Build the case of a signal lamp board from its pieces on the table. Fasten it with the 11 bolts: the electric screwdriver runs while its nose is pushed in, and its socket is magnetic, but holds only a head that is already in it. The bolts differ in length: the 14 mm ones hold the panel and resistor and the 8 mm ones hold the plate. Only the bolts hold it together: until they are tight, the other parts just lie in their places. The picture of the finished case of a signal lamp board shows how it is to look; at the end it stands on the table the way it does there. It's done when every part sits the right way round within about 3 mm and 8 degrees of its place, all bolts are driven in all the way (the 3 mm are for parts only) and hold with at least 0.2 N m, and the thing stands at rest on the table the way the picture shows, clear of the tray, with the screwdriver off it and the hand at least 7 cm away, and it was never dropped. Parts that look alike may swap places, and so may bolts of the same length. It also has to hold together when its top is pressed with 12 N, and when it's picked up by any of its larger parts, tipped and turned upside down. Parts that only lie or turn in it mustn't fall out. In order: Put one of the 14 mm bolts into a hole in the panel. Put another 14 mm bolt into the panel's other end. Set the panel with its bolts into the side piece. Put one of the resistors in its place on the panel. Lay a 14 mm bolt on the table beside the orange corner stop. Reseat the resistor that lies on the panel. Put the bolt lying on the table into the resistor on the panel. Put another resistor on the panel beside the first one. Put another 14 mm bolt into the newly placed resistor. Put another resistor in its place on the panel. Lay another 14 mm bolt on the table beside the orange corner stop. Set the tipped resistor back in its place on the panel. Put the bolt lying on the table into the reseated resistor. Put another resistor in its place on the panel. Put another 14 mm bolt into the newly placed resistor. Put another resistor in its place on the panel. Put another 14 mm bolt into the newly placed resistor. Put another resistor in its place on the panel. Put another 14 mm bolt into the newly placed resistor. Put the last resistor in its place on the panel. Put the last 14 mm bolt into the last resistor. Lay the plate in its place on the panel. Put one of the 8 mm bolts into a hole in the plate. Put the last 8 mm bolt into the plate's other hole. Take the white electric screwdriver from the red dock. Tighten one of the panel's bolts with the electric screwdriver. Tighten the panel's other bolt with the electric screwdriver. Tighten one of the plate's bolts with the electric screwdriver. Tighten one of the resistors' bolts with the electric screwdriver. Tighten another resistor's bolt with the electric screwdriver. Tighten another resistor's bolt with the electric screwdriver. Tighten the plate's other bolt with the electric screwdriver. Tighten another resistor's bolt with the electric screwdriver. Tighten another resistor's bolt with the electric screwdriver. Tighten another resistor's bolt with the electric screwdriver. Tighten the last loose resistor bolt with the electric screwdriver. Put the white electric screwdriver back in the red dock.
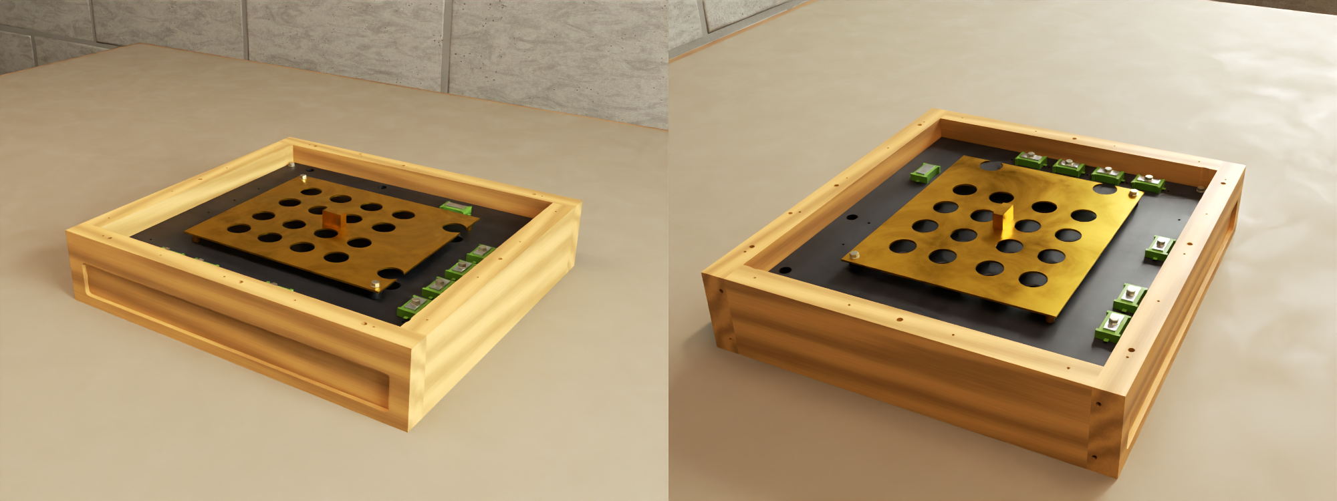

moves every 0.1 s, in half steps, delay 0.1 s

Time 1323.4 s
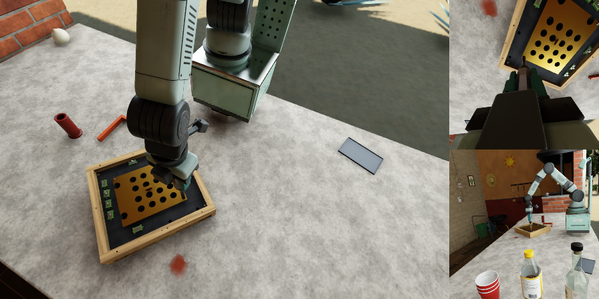C557 R481619300500600499412500547029e494499352

hold
R503500500
hold
R503502500
R503502500
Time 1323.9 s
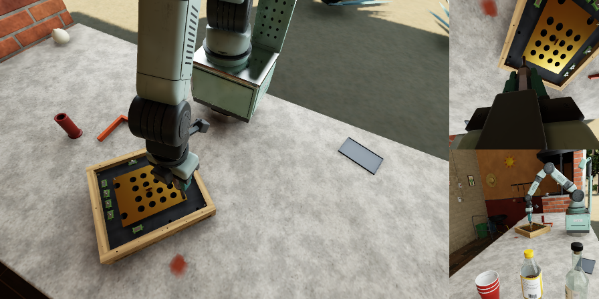C557 R481619300499600500412499547029e495499352

R504500501
hold
hold
hold
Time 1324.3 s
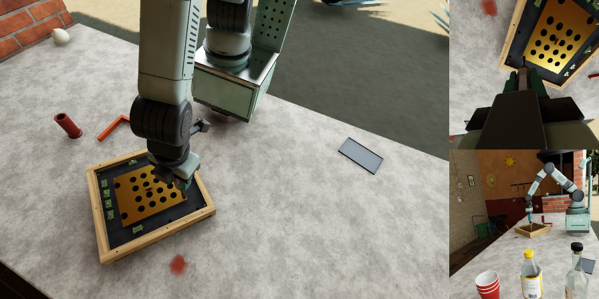C557 R481619300499600500412499547029e495499352

R500500500
hold
hold
R499500499
